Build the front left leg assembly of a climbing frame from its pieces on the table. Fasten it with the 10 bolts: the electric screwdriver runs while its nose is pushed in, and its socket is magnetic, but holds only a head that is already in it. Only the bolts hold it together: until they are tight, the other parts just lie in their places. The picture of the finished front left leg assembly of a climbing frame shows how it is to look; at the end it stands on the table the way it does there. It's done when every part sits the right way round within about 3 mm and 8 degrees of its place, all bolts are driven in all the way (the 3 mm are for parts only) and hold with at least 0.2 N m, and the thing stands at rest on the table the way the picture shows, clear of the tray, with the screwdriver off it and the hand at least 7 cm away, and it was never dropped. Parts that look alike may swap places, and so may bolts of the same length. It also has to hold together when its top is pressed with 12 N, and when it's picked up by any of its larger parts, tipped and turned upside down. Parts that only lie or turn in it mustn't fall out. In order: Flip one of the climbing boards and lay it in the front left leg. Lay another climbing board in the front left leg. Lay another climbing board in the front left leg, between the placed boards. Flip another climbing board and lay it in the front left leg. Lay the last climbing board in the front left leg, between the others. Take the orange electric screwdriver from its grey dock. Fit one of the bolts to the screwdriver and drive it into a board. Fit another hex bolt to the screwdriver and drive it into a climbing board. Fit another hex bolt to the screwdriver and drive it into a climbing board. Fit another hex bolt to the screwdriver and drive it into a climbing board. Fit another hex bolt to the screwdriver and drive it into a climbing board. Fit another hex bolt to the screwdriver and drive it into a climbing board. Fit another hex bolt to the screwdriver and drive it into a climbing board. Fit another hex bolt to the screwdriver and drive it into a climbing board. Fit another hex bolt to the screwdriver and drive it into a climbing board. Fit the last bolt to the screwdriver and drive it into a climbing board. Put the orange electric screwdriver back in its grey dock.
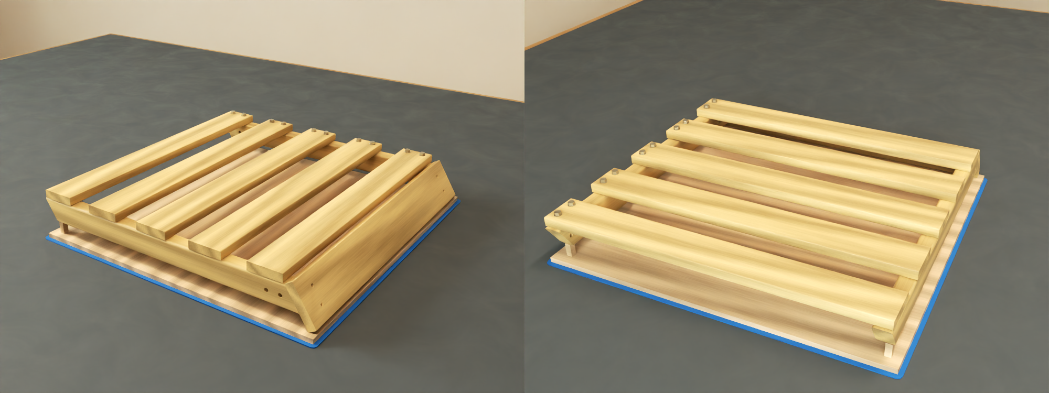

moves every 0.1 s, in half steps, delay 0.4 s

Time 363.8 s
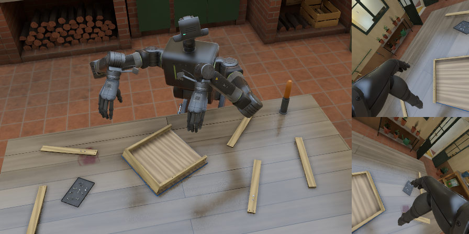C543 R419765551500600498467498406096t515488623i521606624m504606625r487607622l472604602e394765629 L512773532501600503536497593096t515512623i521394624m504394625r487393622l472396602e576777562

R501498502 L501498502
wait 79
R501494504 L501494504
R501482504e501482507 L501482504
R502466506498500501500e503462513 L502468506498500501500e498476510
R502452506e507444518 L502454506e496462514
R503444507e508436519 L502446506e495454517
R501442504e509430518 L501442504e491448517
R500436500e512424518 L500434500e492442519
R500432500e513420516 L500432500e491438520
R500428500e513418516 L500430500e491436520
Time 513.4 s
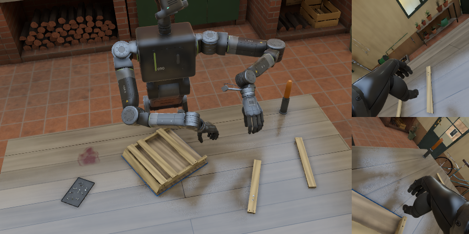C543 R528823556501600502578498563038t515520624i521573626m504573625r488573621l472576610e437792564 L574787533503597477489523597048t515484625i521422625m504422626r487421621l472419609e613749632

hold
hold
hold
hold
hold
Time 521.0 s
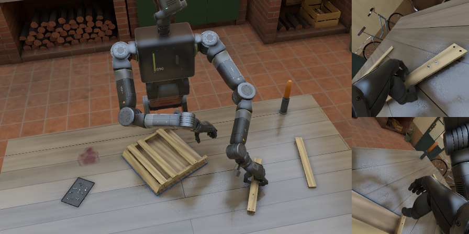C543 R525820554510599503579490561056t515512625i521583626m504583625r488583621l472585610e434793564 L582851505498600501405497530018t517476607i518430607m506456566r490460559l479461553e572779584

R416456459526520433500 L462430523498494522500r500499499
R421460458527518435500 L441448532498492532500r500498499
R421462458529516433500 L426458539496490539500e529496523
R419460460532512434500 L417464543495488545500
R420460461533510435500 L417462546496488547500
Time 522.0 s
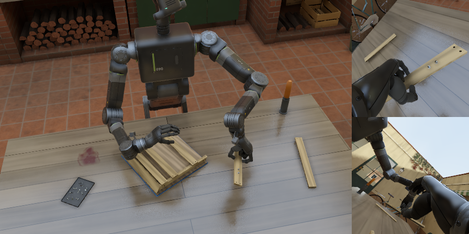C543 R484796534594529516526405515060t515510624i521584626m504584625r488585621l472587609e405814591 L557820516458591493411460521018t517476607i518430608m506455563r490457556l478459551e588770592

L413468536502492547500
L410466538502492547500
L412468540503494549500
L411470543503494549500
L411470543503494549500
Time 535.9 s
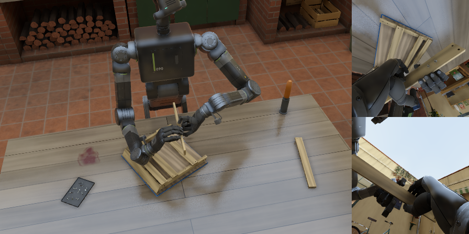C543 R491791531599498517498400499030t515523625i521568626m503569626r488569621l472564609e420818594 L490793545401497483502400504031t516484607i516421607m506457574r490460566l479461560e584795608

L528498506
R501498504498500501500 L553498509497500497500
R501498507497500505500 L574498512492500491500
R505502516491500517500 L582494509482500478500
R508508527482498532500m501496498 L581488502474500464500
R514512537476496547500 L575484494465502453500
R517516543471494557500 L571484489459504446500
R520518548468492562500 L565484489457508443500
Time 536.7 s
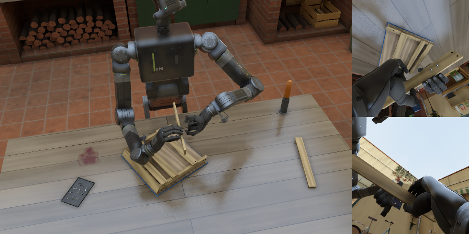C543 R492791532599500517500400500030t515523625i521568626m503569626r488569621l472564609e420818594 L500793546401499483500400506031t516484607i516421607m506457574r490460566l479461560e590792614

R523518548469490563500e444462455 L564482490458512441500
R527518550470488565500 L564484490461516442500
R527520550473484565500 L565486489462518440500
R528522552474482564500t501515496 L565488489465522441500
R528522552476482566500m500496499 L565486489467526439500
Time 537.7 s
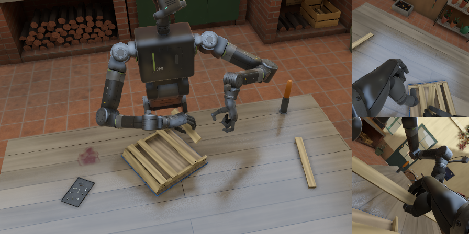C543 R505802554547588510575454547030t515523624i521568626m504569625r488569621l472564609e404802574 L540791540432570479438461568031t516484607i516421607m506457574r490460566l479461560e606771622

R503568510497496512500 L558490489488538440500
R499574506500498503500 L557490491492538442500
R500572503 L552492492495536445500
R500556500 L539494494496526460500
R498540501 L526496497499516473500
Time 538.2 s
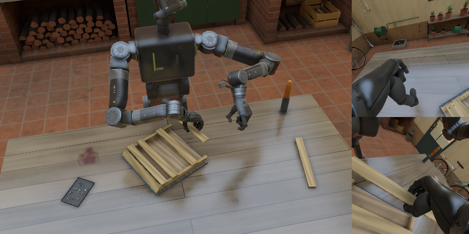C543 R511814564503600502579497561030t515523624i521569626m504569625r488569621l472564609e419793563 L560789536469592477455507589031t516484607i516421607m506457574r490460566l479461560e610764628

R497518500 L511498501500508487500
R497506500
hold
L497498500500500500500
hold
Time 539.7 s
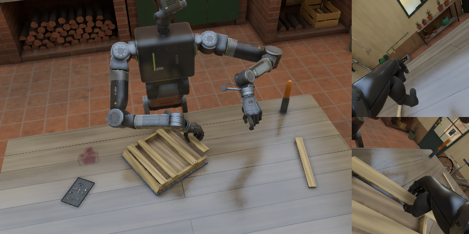C543 R511831564501600502579498562030t515523624i521569626m504569625r488569621l472564609e419799568 L574787533504597477488523597031t516484607i516421607m506457574r490460566l479461560e612759632

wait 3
Rr500498499
Ri500490497
hold
Rr500499500
hold
Rt502515497
hold
R497500500
R493502498t501515497
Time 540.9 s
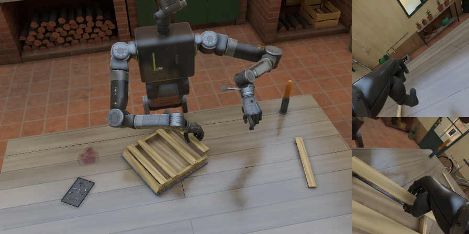C543 R511831564501600502579498562030t515523624i521568626m504568625r488569621l472564609e419798568 L574787533504597477488523597031t516484607i516421607m506457574r490460566l479461560e612759632

R488508494
R481512489
R480516488
R484518490
R491518495
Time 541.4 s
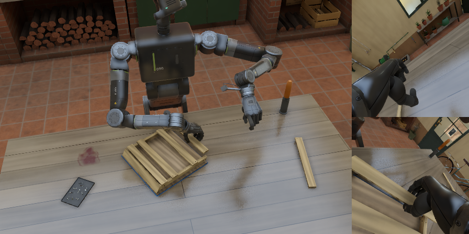C543 R510832564501600502579498562030t516523624i521568626m504568625r488568621l472564609e418799568 L574787533504597477488523596031t516484607i516421607m506457574r490460566l479461560e612759632

R494512499
R498506501
R498502501t500515497
hold
hold
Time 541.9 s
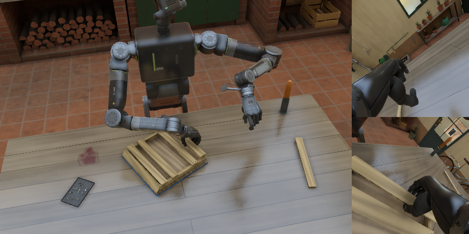C543 R507837562501600502579498562030t516523624i521568626m504568625r488568621l472564609e416799569 L574787533504597477488523596031t516484607i516421607m506457574r490460566l479461560e612759632

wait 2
R498500501
R498502501
R498504501t501516496
hold
R498502501
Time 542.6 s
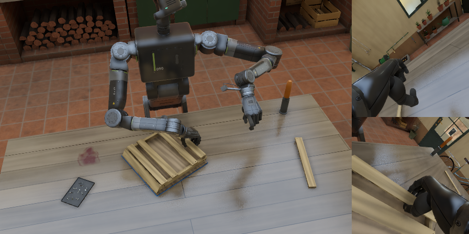C543 R507837562501600502579498562030t515523625i521568626m504568625r488568621l472564609e415800570 L574787533504597477488523596031t516484607i516421607m506457574r490460566l479461560e612759632

R498502501t501515497
hold
hold
hold
Rt501516496
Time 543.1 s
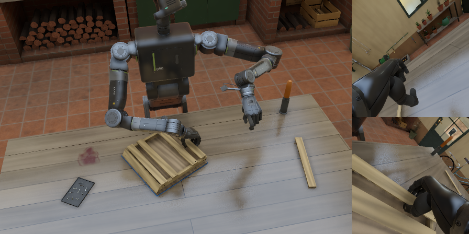C543 R507839562501600502579498562030t515523624i521568626m504568625r488568621l472564609e416800570 L574787533504597477488523596031t516484607i516421607m506457574r490460566l479461560e612759632

hold
hold
Rt501515497
hold
hold
Rt501516496
hold
hold
Rt500515497
hold
hold
Rt501516496
Ri499491498
hold
Rt501515497
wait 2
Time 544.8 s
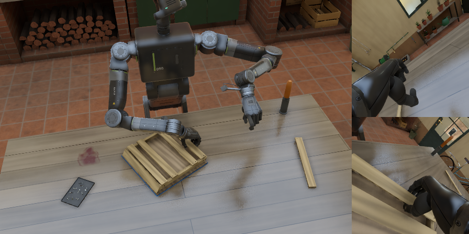C543 R507839562501600502579498562030t515523625i521568626m504568625r488568621l472564609e416800570 L574787533504597477488523596031t516484607i516421607m506457574r490460566l479461560e612759632

Rt501515496
hold
R500498500
R502498499
R500498497500498500500
R500498497
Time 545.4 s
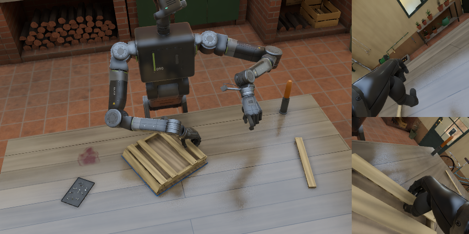C543 R507839562501600502579498562030t515523625i520569626m504569625r488569621l472564609e416800570 L574787533504597477488523596031t516484607i516421607m506457574r490460566l479461560e612759632

R502498499500498500500
Rt500515497
hold
hold
hold
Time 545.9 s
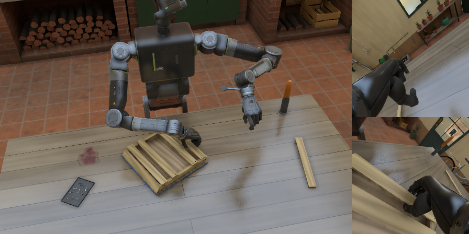C543 R508839561501600502578498562030t515524624i520569626m504569625r488569621l472564609e416800570 L574787533504597477488523596031t516484607i516421607m506457574r490460566l479461560e612759632

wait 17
R498498501499498498500
Rt500515496
R498498501500498500500
hold
R497496500500498500500i500490498
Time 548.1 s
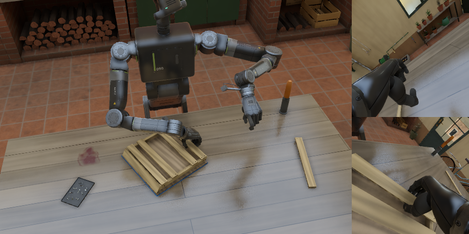C543 R508839561501600502578498563030t515523625i520569626m504569625r488569621l472564609e417800569 L574787533504597477488523596031t516484607i516421607m506457574r490460566l479461560e612759632

hold
hold
hold
hold
hold
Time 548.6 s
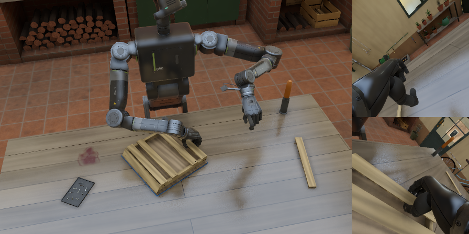C543 R508839561501600502577498564030t515524624i520569626m504569625r488569621l472564609e417800569 L574787533504597477488523596031t516484607i516421607m506457574r490460566l479461560e612759632

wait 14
Rt500514497i500491498
Rt500507499i500496499m500498500r500499500
Rt500499500i500501500m500501500r500501500
Rl500501500
Rt500499500i500502500m500502500r500502500l500502500
Rt500498500i500502500m500502500r500503500l500503500
Rt500497500i500504500m500503500r500503500l500505500
Rt500499500l500507500
Rr500502500l500508500
Ri500500499r500501500
hold
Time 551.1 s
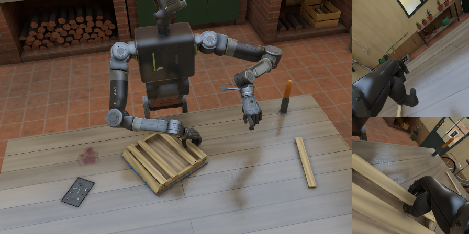C543 R508839561501600502577498564035t515521624i521571626m504571626r488571621l472566609e417800569 L574787533504597477488523596031t516484607i516421607m506457574r490460566l479461560e612759632

R498494501
R498486501
R498474501
R498462501
R498452501
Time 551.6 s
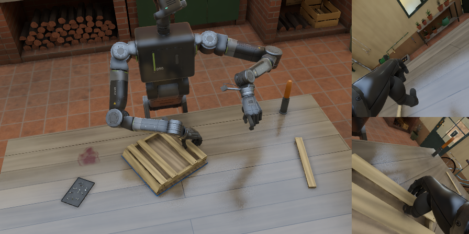C543 R508839561501600502577498564038t515520624i521573625m504573626r488573621l472575609e417800569 L574787533504597477488523596031t516484607i516421607m506457574r490460566l479461560e612759632

R498448501
R497452503
R498464501
R498478501
R498488501
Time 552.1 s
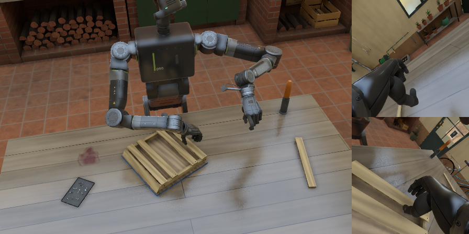C543 R508830561501600502577498564038t515520624i521573625m504573626r488573621l472575609e417798567 L574787533504597477488523596031t516484607i516421607m506457574r490460566l479461560e612759632

hold
hold
hold
hold
hold
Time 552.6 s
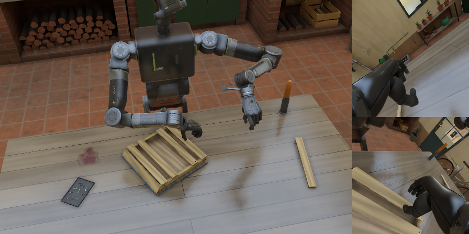C543 R508824561501600502577498564038t515520624i521573625m504573626r488573621l472575609e417795565 L574787533504597477488523597031t516484607i516421607m506457574r490460566l479461560e612759632

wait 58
R497498500500502500500t500498500i500502501m500503500r500503500l500503500
R487496493499510498500t500495500i500505501m500505500r500505500l501506500
R469492484497520500500i500504500r500505500
R444486468496538498500l500503500
R423482454493554498500
R412482448492564496500
R408484446492568493500 L497496503
R407484444492568493500
R407484444492568493500
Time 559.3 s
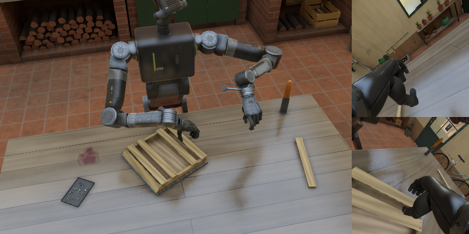C543 R502822557502600500585499552047t515516624i521578625m504578626r488579621l473581609e410795567 L574787533504597477488523597031t516484607i516421607m506457574r490460566l479461560e612759632

R404482441492568493500
R405484443492566491500
R407482441492568491500
R407482441494568489500
R406482440493568488500
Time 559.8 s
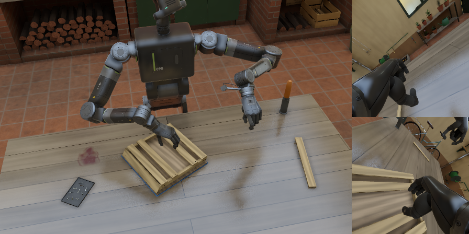C543 R478818542504600491600495495048t515515624i521578625m504578626r488579621l472581609e384794577 L574786533504597477488523596031t516484607i516421607m506457574r490460566l479461560e612759633

R406484440493566488500
R408482440494566487500
R410480442494568487500
R411482443494566487500
R416484447494560487500
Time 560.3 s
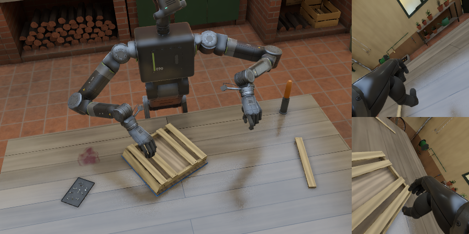C543 R452814526505598482578485439048t515515624i521578625m504578626r488579621l472581609e367790591 L574786534504597477488523596031t516484607i516421607m506457574r490460566l479461560e612759633

R436488459496546488500
R458494473498532491500
R482496487499516496500
hold
hold
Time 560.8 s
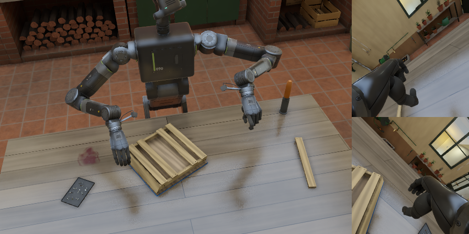C543 R428809512505596474531473409048t515515624i521578625m504578626r488579621l472581609e363791598 L574786534504597477488523596031t516484607i516421607m506457574r490460566l479461560e612759633

hold
hold
R498500501 Lt500500501i500500502m500500501
Lt501503506i500495508m500500508r500501503
Lt502511514i501485516m499494527r500503519l501502510
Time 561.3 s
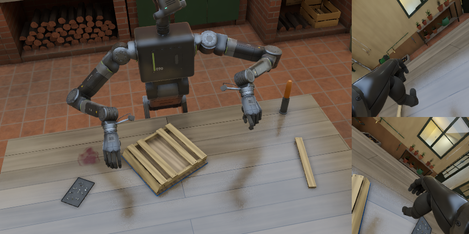C543 R422808508505596472516471405048t515515624i521578625m504578626r488579621l472581609e364792599 L574786534504597477488523596031t516484607i516421607m506457574r490460566l479461560e612759633

Lt500520515i503478514m498462546r498481546l500494534
Lt496523509i504483508m498440540r497448551l494465547
Lt500515503i504493502m499446521r498434532l491436531
Lt500507499i502496499m500472503l493443507
Lt500503499i501497499m500491499r500481499l498469493
Lm500497500r500493499l501491495
Lt499501500l500494497
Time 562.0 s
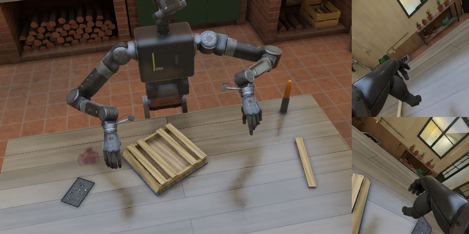C543 R422808508505596472516471405048t515515624i521578625m504578626r488579621l472581609e364792599 L574786534504597477488523596079t516504624i519398625m504424622r488442613l479454596e612759633

L503500500t500494501i500508501m500504500r500502500l500504502
L513506500501494502500t500488502i500513502m500510500r500509500l500509504
L530514502503486503500t500486501i500515501m500512500r500511500l500510504
L554528503503476507500t500489500i500512500m500512500r500511500l500508503
L572540504505466509500i500509500m500512500r500511500l499504501
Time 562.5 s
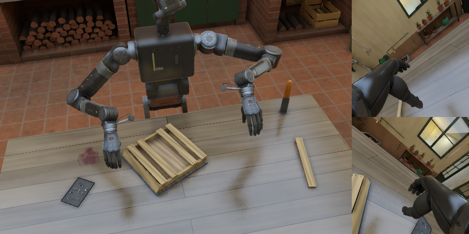C543 R422808508505596472516471405048t515515624i521578625m504578626r488579621l472581609e364792599 L574786534504597477488523596096t515512623i521394624m504394625r487394622l473399604e612759633

L583550505508460509500i500504500m500505500r500510500e503494516
L589552506509456511500t500498498i500502500m500505500r500504500
L591550504508456509500t500497500r500503500
L588552504509456508500t500496500i500501500m500501500
L588548504508456507500t501489500i500506500m500503500
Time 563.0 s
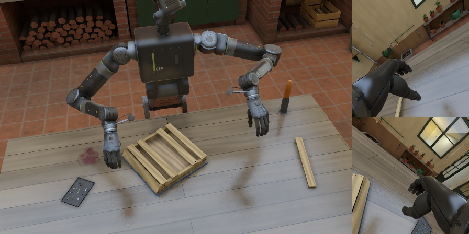C543 R422808508505596472516471405048t515515624i521578625m504578626r488579621l472581609e364792599 L584792534503598480472520594069t515495626i521413625m504410625r488409622l473414610e613759636

L589548503508454507500t501482499i500510499m500505499
L588550504509456505500t500501500i500499500m500501500
L589552506509456505500t499507500
L587552507508456504500
L587548507508454504500m500499500
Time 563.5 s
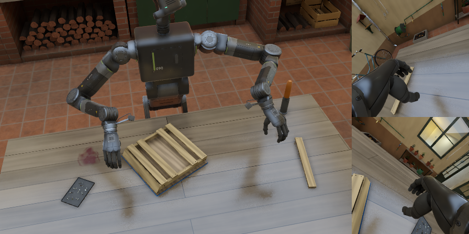C543 R422808508505596472516471405048t515515624i521578625m504578626r488579621l472581609e364792599 L607806537501599488437509577060t515490624i521417625m504415625r488415622l473416611e612760636

L588548504510454502500e485520456
L588546504508456501500
L583544505509458498500
L577540507507460499500
L561532505507468499500
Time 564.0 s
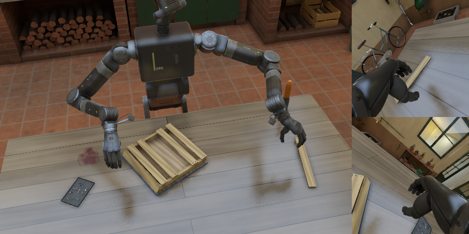C543 R422808508505596472516471405048t515515624i521578625m504578626r488579621l472581609e364792599 L629820539498600496411500546060t515491624i521416626m504416625r488415622l473416611e609767630

L540518502504480499500
L518506501
L506498501500498497500
L498496501
hold
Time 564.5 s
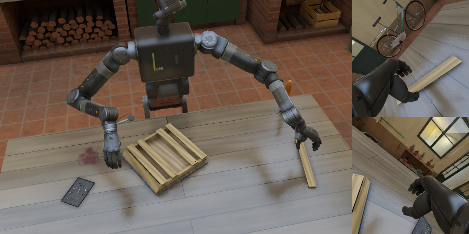C543 R422808508505596472516471405048t515515624i521578625m504578626r488579621l472581609e364792599 L649831541497600503401496512060t515491624i521416625m504416625r488415622l473416611e604771616

hold
hold
hold
hold
hold
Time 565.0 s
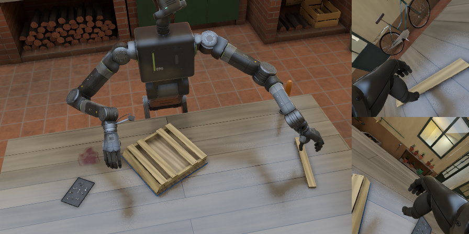C543 R422808508505596472516471405048t515515624i521578625m504578626r488579621l472581609e364792599 L652833541498600504400497508060t515491624i521416625m504416625r488415622l473416611e602772613

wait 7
L499506498
L497516497
L493536495500498500500
L492550493
L491556495
L491550495
L492542496
L496532498
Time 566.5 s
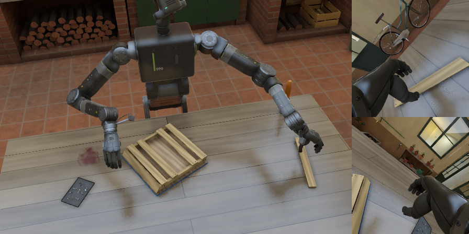C543 R422808508505596472516471405048t515515624i521578625m504578626r488579621l472581609e364792599 L651836540498600504400497507060t515491624i521416625m504416625r488415622l473416611e601773612

L497524500
L500514500
hold
hold
L498498501
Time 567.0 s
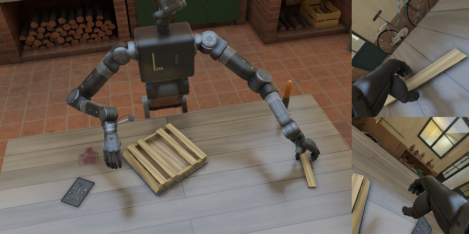C543 R422808508505596472516471405048t515515624i521578625m504578626r488579621l472581609e364792599 L650849539498600504400497507060t515491624i521416625m504416625r488415622l473416611e596778607

Lt500497500i500502500m500502500r500502500l499495498
Lt500491500i500507500m500508500r500507500l499501498
Lt500487500i500512500m500512500r500512500l500505499
Lt500488500i500512500m500512500r500512500l500506499
Lt500490500i500512500m500512500r500513500l500509499
Lt500491500i500506500m500505500r500506500l500510500
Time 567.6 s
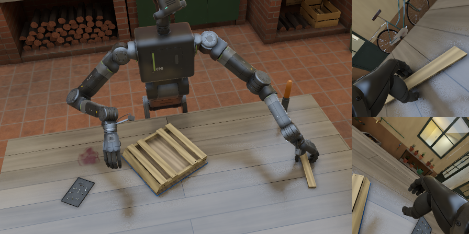C543 R422808508505596472516471405048t515515624i521578625m504578626r488579621l472581609e364792599 L650851539498600504400497507059t515491624i521416626m504416625r488416622l473416611e594779606

Lt501500500i500501500m500500499l500510500
Lt501494498i500502499m500500499r500502499
Lt501488497i500506498m500502499r500503499
Lt501486496i500507498m500503499
Lt500486497i500509498m500505499l500501500
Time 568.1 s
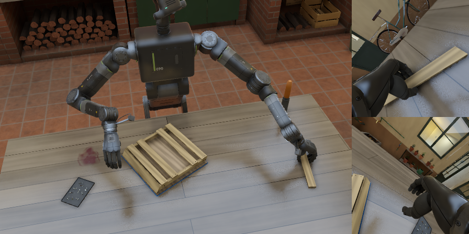C543 R422808508505596472516471405048t515515624i521578625m504578626r488579621l472581609e364792599 L650851539498600504400497507032t515478625i521431626m504431626r488431622l473427609e594779606

Ll500502500
hold
hold
Lt500486497
hold
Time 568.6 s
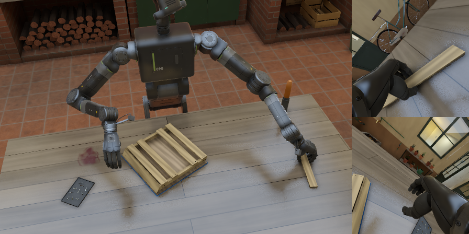C543 R422808508505596472516471405048t515515624i521578625m504578626r488579621l472581609e364792599 L650851539498600504400497507031t516477624i521431625m504431625r487432622l472434609e594779606

hold
Lt499486497
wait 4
L498492501
L498480501
L500462503i500508498
L500440500
L497422500e528468519
L493414501498502501500
